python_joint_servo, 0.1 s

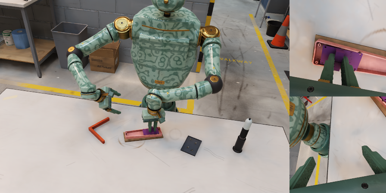R joints 61 55 -70 96 149 -102 -29, 376 -202 868, -48 59 -65, 87 21 -45, 98. L joints 78 11 -93 84 99 -97 126, 467 4 802, 2 0 -100, 35 -94 1, 15. Torso joints 298. Base. Camera 1409 75 1739, -79 -10 -61, -16 99 5
right.servo_j([1.062, 0.958, -1.218, 1.678, 2.609, -1.778, -0.511])
right.gripper.move(0.098)
left.servo_j([1.363, 0.189, -1.628, 1.474, 1.726, -1.695, 2.198])
left.gripper.move(0.015)
torso.move(0.298)
base.move(0.000, 0.000, 0.000)

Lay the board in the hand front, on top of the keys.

right.servo_j([1.061, 0.959, -1.217, 1.677, 2.611, -1.778, -0.513])
left.servo_j([1.361, 0.191, -1.630, 1.476, 1.728, -1.696, 2.198])
left.gripper.move(0.010)
